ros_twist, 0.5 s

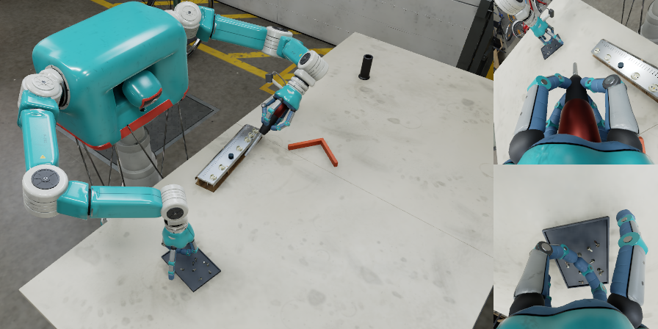R 498 -249 25, 0 0 -100, 91 41 -1, 0, tips 0 -6 109, 76 0 122, 0 5 109, -76 0 122. L 489 156 223, -16 -76 -63, -98 9 15, 22, tips 0 18 120, 18 0 120, 0 -17 119, -18 0 120. Base. Camera 1098 -713 1091, -45 56 -70, 78 63 0

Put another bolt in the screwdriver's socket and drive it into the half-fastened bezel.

right_twist: {linear: {x: -0.005, y: 0.032, z: 0.014}, angular: {x: 0.08, y: -0.04, z: -0.10}}
right_gripper: {position: 0.000}
right_thumb: {thumb_x: 0.000, thumb_y: 0.000, thumb_z: 0.000}
right_index: {index_x: 0.000, index_y: 0.000, index_z: 0.000}
right_middle: {middle_x: 0.000, middle_y: 0.000, middle_z: 0.000}
right_ring: {ring_x: 0.000, ring_y: 0.000, ring_z: 0.000}
left_twist: {linear: {x: 0.001, y: 0.001, z: 0.000}, angular: {x: 0.00, y: 0.00, z: 0.00}}
left_gripper: {position: 0.007}
left_thumb: {thumb_x: 0.000, thumb_y: 0.000, thumb_z: 0.000}
left_index: {index_x: 0.000, index_y: 0.000, index_z: 0.000}
left_middle: {middle_x: 0.000, middle_y: 0.000, middle_z: 0.000}
left_ring: {ring_x: 0.000, ring_y: 0.000, ring_z: 0.000}
cmd_vel: {linear: {x: 0.000, y: 0.000}, angular: {z: 0.000}}
